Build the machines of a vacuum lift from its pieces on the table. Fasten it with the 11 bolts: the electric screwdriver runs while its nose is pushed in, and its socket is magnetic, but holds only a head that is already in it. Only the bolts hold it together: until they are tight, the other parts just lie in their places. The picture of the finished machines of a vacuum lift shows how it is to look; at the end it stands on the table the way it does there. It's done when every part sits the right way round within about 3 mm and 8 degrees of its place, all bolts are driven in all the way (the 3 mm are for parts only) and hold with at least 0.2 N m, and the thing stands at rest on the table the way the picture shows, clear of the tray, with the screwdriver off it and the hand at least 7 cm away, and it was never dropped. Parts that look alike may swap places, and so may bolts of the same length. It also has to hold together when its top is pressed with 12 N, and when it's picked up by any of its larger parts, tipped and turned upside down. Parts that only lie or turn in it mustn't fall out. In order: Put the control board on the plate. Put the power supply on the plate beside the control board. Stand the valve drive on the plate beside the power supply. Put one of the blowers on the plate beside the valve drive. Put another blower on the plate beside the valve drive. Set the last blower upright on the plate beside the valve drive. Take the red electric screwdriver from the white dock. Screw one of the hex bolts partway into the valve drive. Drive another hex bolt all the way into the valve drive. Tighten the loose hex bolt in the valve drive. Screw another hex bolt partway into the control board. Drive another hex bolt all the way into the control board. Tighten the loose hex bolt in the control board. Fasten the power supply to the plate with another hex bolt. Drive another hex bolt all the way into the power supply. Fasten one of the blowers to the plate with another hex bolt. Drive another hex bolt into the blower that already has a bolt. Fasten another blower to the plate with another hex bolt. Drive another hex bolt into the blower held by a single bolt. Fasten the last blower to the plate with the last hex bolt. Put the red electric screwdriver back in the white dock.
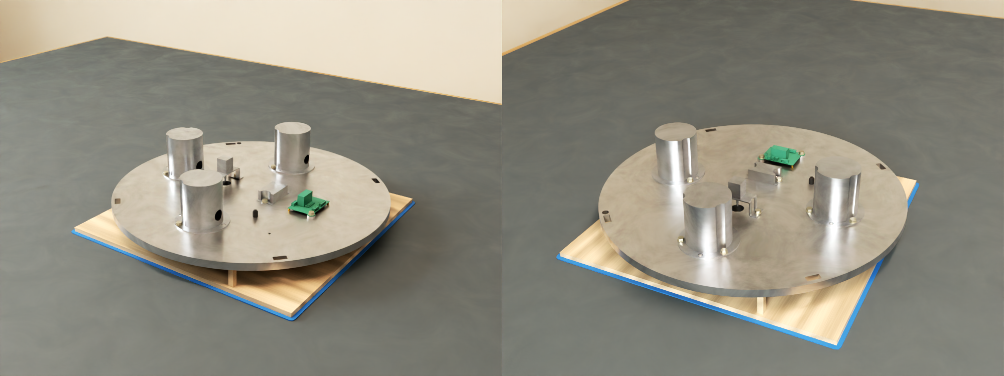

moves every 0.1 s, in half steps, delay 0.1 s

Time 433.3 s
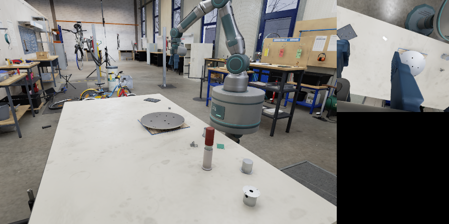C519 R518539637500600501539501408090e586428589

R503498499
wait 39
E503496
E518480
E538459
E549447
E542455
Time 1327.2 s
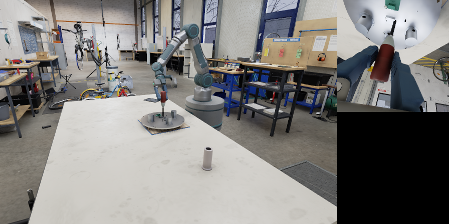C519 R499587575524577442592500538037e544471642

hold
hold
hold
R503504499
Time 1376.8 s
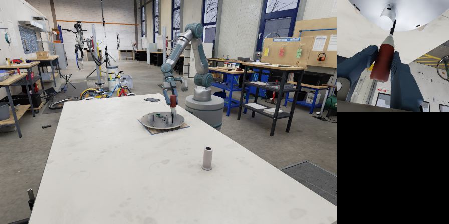C519 R516587545524577441593501538037e550471631

hold
R501504503
hold
R502504501
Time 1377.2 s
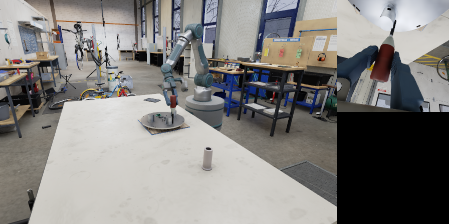C519 R516587545524577441593500538037e550471631

R502504501
hold
hold
hold
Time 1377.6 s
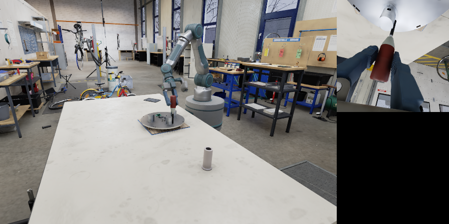C519 R516587545524577441593500538037e550471630

R502504501
hold
hold
hold
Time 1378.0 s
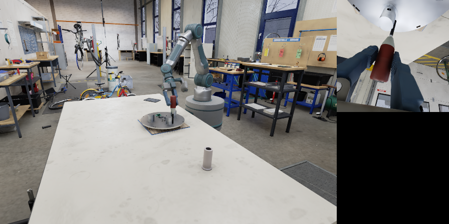C519 R516587545524577441592500539037e549472630

hold
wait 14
R501498503
R501492503
R501484503
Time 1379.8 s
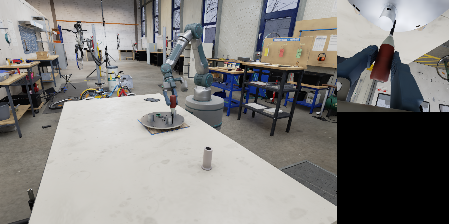C519 R516587545524577441593500538037e550471631

R503476503
R505468504
R505470504
R501482503
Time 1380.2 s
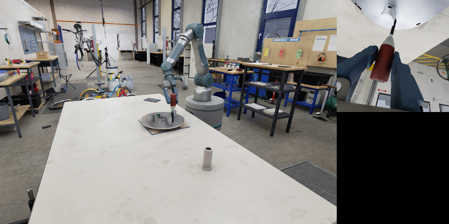C519 R516583545524577441593500538037e553470633

R501492503
R501496503
hold
hold
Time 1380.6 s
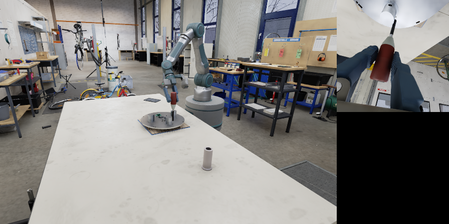C519 R516582545524577441593500538037e553470633

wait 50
R511490511
R526482521
R545466538
R559454552
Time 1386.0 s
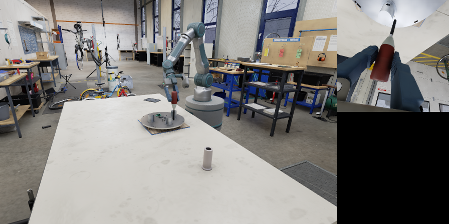C519 R518580547524577441593500538037e555468636

R565450563
R564452571
R550458583501496498500
R530464595501494498500
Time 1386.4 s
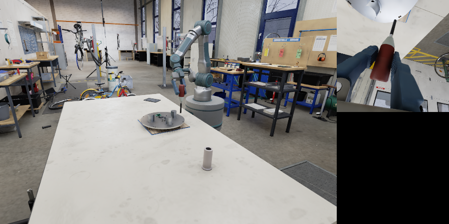C519 R531571559523577441593501537037e571464650

R503478601500494500500
R482492603502494501500
R470500603503492499500
R466500603502492501500
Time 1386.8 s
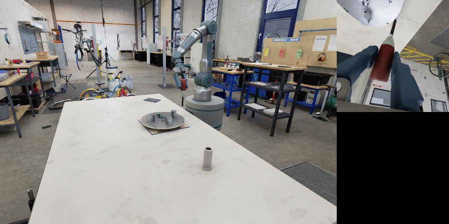C519 R533566580526577441591501541037e582463660

R464498605502492501500
R462496606502494501500
R459498603503494499500
R459500601503492499500
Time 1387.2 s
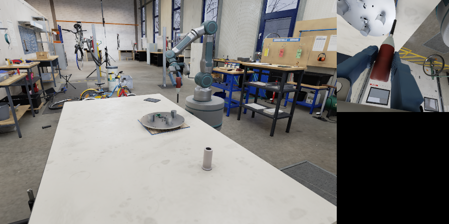C519 R525566602529577443589501545037e582463659

R460500601502492501500
R460498603502492501500
R463498603502492501500
R463500603502494501500
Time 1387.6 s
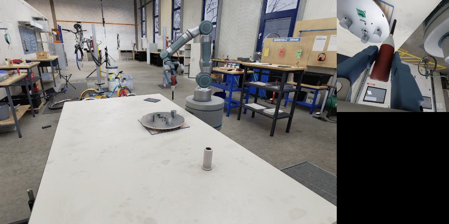C519 R516566627532577445586500551037e571463659

R468498604502494501500
R471494602503492499500
R471492600503492499500
R468494601500492500500
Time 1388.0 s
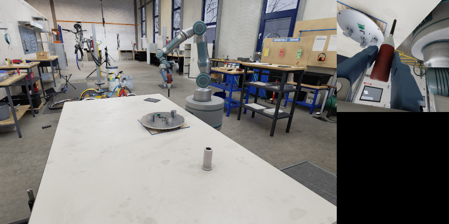C519 R509566646534577446584500554037e564464662

R468498603500492500500
R465498605
R464498604503494500500
R465498605502492501500
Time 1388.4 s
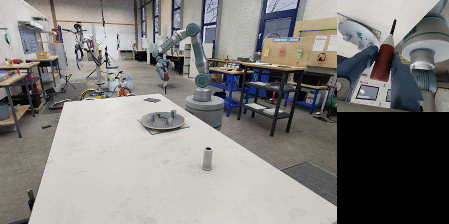C519 R502566667537577448582500558037e553467669

R467498604500492500500
R469498602500492500500
R466500600502492501500
R462500600502494501500
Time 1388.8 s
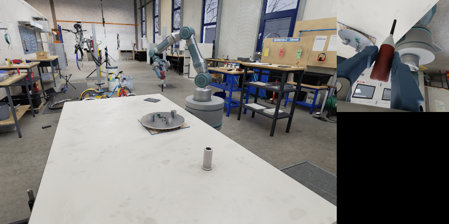C519 R495566689540577450578500562037e542472680

R455504597500494500500
R446512590500494500500
R432530571500494500500
R421546548
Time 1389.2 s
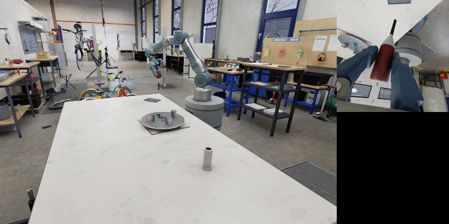C519 R485567710542577452576500565037e530482691

R415558524
R415562505501500501500
R418562496
R425558495
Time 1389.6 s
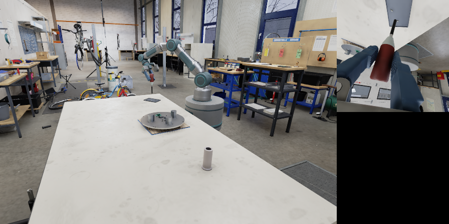C519 R467579716543577453574499567037e515497699

R449550497
R476540500
R496522502
hold
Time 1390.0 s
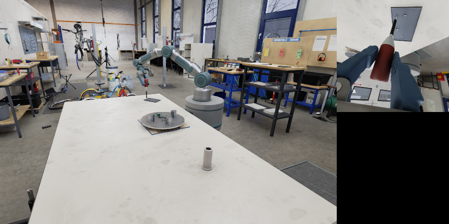C519 R455590716543577453575499567037e505509701

hold
R501496499
hold
hold
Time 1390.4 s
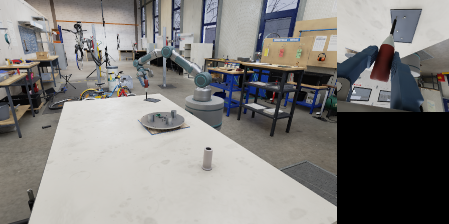C519 R455591716542577453575500567037e505510701

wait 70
R503498500
R503502500
R503506500
R504506498
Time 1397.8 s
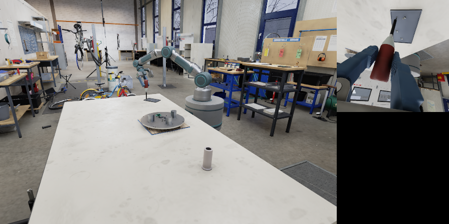C519 R455592716542577453575499567037e505510701

R507502501500502500500
R514500505500506500500
R521500510500512500500
R528500513500518500500
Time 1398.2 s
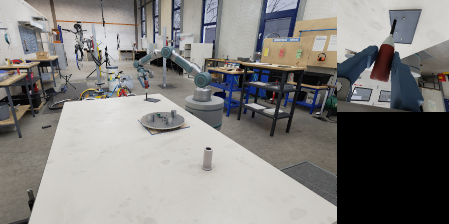C519 R456593716542577452576499565037e506510702

R531500515500524500500
R530498517500526500500
R523498520501526498500
R509498527501526498500
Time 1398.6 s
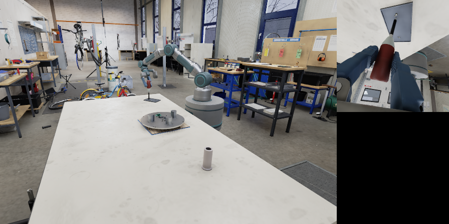C519 R462594720533577445586501552037e512505705

R497498530501526498500
R491500533502526501500
R489500532502524501500
R493498525502516501500
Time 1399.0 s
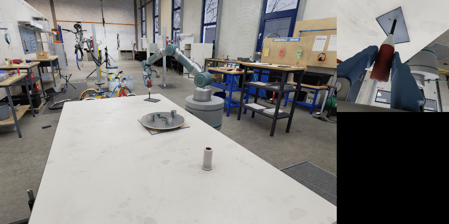C519 R462594726522577440594500534037e515506710

R497498516502508501500
R500498508
R499494502502500499500
R502490494509494498500
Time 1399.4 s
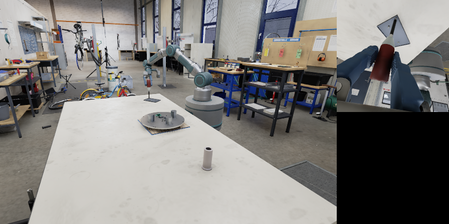C519 R460594730517577438596500527037e516507713

R503488482517488498500
R504490462532478496500
R505498447543470494500
R504504442551464493500
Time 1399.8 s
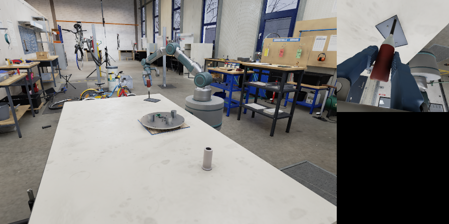C519 R460593727524584451594494534037e515502706

R506510447551464493500
R511514448551464493500
R515520450550464492500
R515524454549464492500
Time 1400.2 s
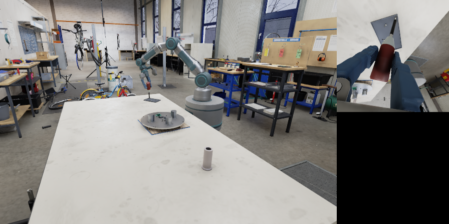C519 R461596715537593493581472551037e515491686

R518526459549464492500
R520530463550464491500
R521530466549466492500
R518526476539472495500
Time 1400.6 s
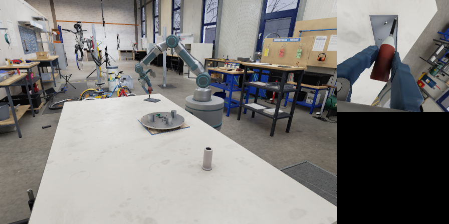C519 R464602706539585537564447555037e513488670

R514516486525482497500
R510506494511492498500
hold
hold
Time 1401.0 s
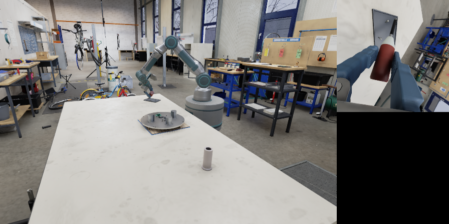C519 R467607703534573559554434551037e510490662

hold
R502496499
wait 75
R501498502
R501500504
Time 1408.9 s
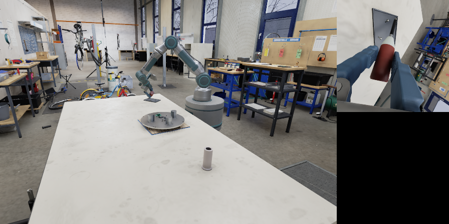C519 R467607703534573559554434552037e510490662

R502502509
R503504510
R502502509
R501500504
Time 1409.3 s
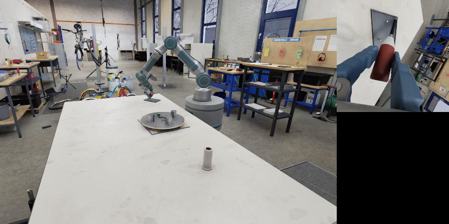C519 R467609705534573559554434552037e509491663

R501498502
R501500502
hold
R503500503
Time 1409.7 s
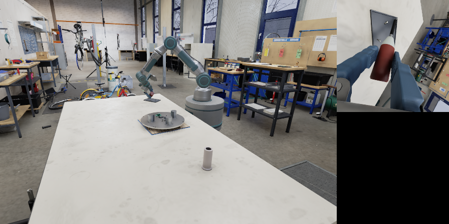C519 R467609705534573559554433551037e509491663

R503498503
R501496504
R501494504
R503492503
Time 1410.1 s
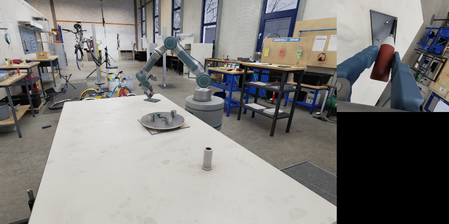C519 R467609706534574558554434552037e509491663

R506490495
R509486485
R511482476
R511482473
